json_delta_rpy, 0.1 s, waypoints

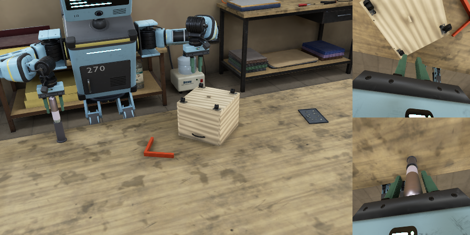R 372 -269 927, 0 0 -100, 3 -100 0, 52. L 444 391 1045, 0 -1 -100, 2 -100 1, 24. Base. Camera 1906 -111 1622, -85 23 -47, 28 96 -5

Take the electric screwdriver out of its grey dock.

{"right": {"position": {"x": -1.3, "y": -1.3, "z": -5.3}, "rotation": {"roll": -0.1, "pitch": 0.0, "yaw": 0.0}}, "left": {"position": {"x": -0.4, "y": -0.1, "z": -2.6}, "rotation": {"roll": 0.1, "pitch": 0.1, "yaw": 0.2}}, "base": {"forward": 0.3, "left": 0.6, "turn_left": 0.0}}
